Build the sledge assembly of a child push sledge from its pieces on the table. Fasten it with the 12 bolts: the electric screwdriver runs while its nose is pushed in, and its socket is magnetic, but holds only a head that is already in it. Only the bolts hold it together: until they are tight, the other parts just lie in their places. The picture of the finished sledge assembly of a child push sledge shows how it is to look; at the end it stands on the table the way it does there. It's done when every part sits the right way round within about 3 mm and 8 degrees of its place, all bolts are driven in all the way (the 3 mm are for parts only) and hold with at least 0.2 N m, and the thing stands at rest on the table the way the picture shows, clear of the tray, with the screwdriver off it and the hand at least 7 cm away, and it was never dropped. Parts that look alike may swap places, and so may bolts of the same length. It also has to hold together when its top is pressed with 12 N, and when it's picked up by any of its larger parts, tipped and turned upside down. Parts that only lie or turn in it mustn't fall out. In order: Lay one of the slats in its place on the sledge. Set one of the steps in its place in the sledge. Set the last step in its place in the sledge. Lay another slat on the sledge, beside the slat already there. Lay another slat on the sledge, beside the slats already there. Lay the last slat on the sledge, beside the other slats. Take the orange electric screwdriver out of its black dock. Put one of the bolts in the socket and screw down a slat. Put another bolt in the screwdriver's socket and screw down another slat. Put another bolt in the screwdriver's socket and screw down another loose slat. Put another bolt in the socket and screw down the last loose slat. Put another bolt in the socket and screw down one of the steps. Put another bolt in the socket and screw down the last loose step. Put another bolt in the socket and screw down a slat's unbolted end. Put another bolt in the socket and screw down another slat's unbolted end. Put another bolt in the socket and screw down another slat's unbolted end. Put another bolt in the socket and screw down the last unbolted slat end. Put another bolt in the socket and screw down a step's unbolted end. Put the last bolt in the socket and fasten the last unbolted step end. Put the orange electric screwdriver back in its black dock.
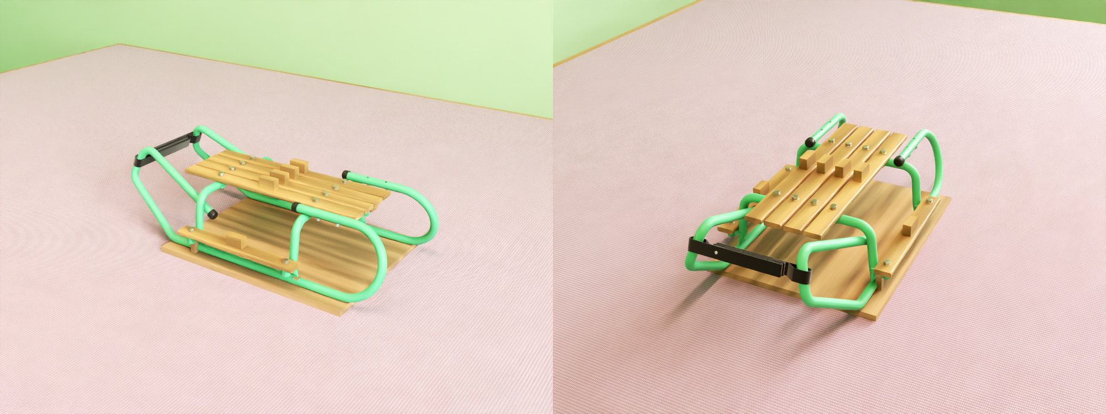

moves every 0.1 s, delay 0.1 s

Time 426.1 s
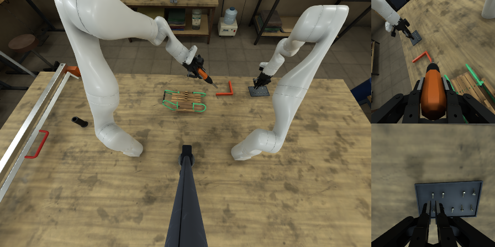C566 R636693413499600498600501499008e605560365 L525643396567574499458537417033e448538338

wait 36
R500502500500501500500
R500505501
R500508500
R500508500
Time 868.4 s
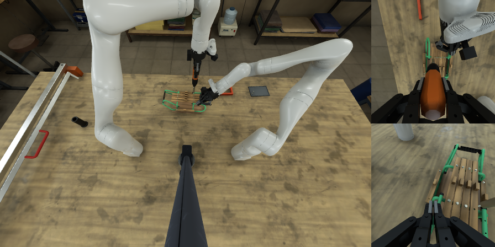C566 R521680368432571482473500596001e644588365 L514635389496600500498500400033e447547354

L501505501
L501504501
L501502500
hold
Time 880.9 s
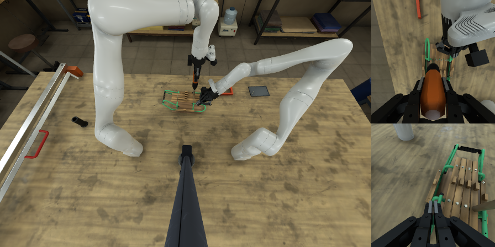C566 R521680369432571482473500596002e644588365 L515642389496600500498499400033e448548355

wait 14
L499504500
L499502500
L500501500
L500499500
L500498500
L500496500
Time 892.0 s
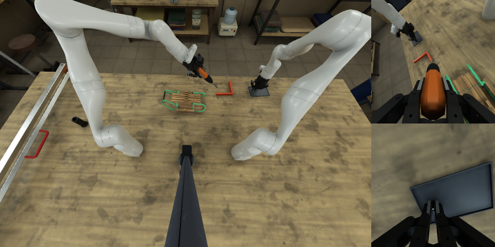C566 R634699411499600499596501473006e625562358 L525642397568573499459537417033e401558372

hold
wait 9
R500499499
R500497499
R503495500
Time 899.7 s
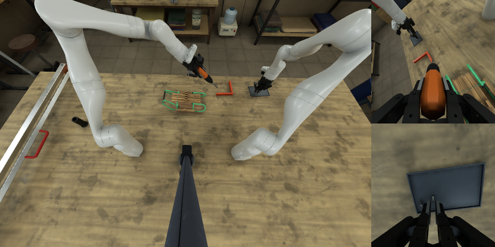C566 R637697406499600499600501490009e629560353 L525642397568573499459537417033e401558372

R500506500
R500504500
R500503500
R500502500
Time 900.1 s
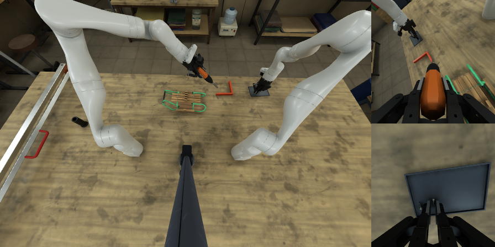C566 R637699406499600499600501490009e629561354 L525642397568573499459537417033e401558372

hold
R501501500500500500495
hold
hold
R500501500500500500494
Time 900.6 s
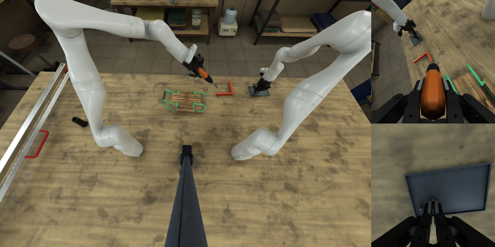C566 R637699406499600499600501490002e630561354 L525642397568573499459537417033e401558372

R500498500
hold
R500501500
hold
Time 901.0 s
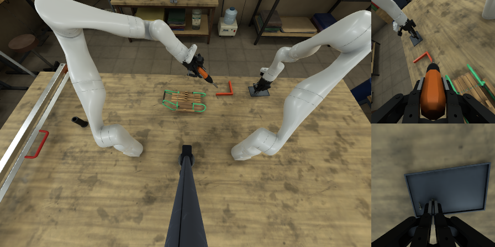C566 R637699406499600499600501490002e629561354 L525642397568573499459537417033e401558372

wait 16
R500500500
R499498500
R497495500501498500500
R492491500504494500500
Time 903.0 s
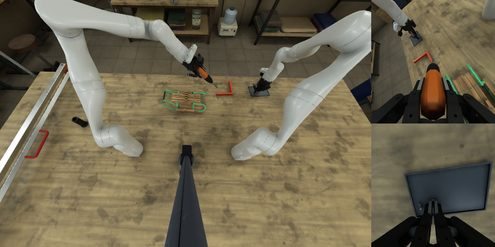C566 R636698406499600499600501492002e629560354 L525642397568573499459537417033e401558372

R485488499507489500500
R475489497510483500500
R467488497513478501500
R459490495515473503500
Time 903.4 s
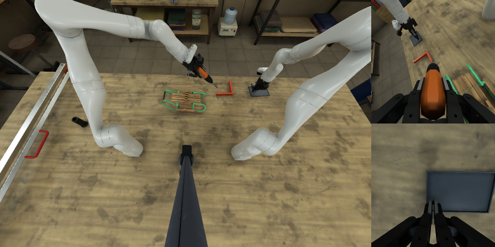C566 R627694405497599512599501515002e628553345 L525642397568573498459537417033e401558372

R455490494517471505500
R454490493516471508500
R455489494515471510500
R455490495514470511500
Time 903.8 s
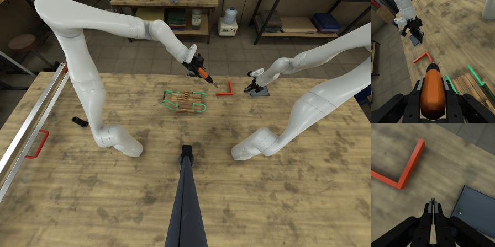C566 R608690403480594529584501555002e640553333 L525642397568573499459537417033e401558372

R453490494514470513500
R454490494512470515500
R453490493511470516500
R452490495509470517500
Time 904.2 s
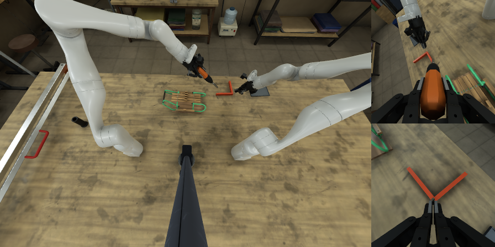C566 R589686400451582530552500585002e664573324 L525642397568573499459537417033e401558372

R451491494507471517500
R454490493505473516500
R458489493503476515500
R464488495501481512500
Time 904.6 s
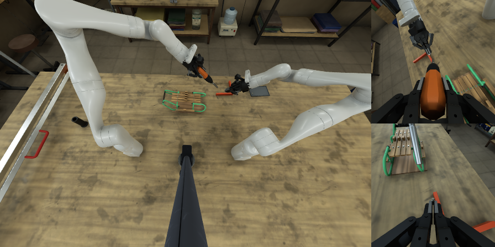C566 R568680397424564510513499599002e677602330 L525642397568573499459537417033e401558372

R471487497500487508500
R480488498500493505500
R488491499500497502500e498506508
R495495500
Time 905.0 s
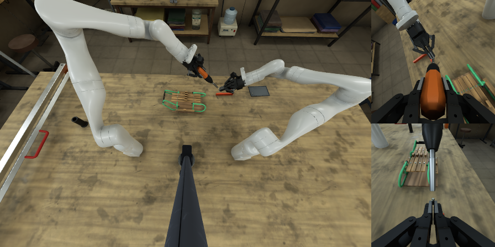C566 R561676396420560503503500600002e676609336 L525642397568573499459537417033e401558372

R497497500
R500498500
hold
hold
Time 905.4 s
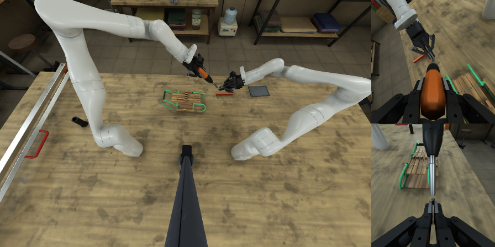C566 R560676396420560503503500600002e675609337 L525642397568573499459537417033e401558372

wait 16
R499499500
R497498500500500501500
R497496500
R498497500
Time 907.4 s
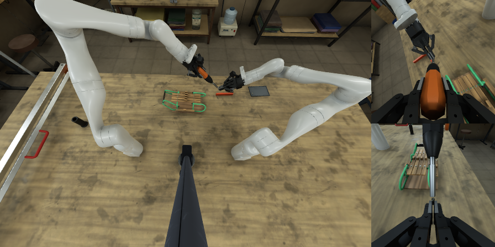C566 R560675396419559503503500600002e675609337 L525642397568573499459537417033e401558372

R499497500
R498498500
hold
R498499500
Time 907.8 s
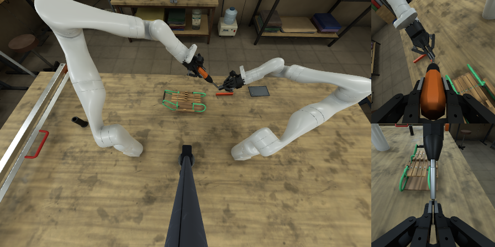C566 R559674396420559503503500600002e675608337 L525642397568573499459537417033e400558372

R498500500500500499500
R498500500500500498500
R499500500500500494500
R500499500499500490500
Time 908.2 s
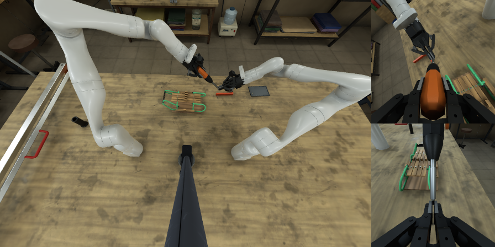C566 R559674396423564502503500600002e673604338 L525642397568573499459537417033e401558372

R500498500499500486500
R501498500499500484500
R501497500500500484500
R501496500500500485500
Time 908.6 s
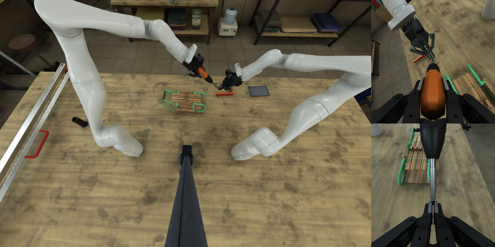C566 R559673396440580501503501600002e662583342 L525642397568573499459537417033e401558371

R500497500500500490500 L500499500495496499500
R500498500 L500499500490490500500
L501500499487487500500
L501500499487486500500
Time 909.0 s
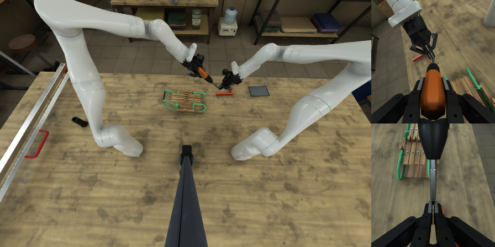C566 R559673396445583501503500600002e656576343 L525642397568573498471524407033e402557370

L500500500486486500500
L500499500486487501500
L500499500486487501500
L500500500486486501500
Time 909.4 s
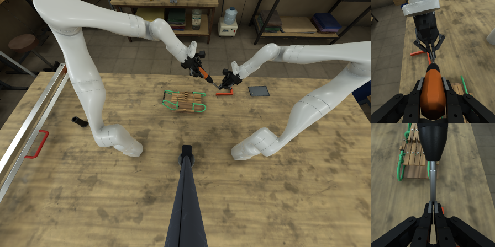C566 R559673396445583501503501600002e656576343 L526641397568574497491504401033e404554368

L499501500486486500500
L499500500486487500500
L500499500486487501500
L501499500486487502500
